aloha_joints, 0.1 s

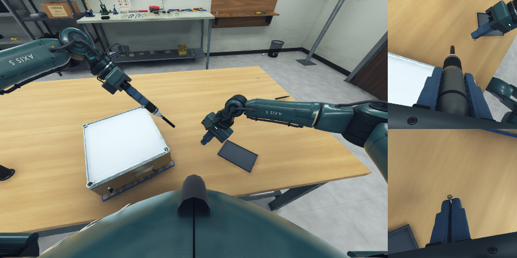R joints 77 34 -96 93 -86 55 -86, 465 -45 56, -2 45 -89, 64 69 33, 2. L joints 93 53 -88 91 -60 73 -15, 501 175 240, 0 -57 -82, -76 -53 37, 29. Torso joints 362. Base. Head 0 48. Camera 109 0 528, 67 0 -74, 0 -100 0
[1.622, 0.922, -1.537, 1.589, -1.053, 1.275, -0.253, 0.27, 1.338, 0.587, -1.678, 1.621, -1.494, 0.961, -1.504, 0.01, 0.362, 0.000, 0.000, 0.000, 0.000, 0.836]

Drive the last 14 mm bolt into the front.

[1.546, 0.948, -1.532, 1.652, -1.043, 1.173, -0.269, 0.14, 1.293, 0.550, -1.634, 1.563, -1.434, 0.893, -1.198, 0.00, 0.363, 0.000, 0.000, 0.000, 0.000, 0.835]
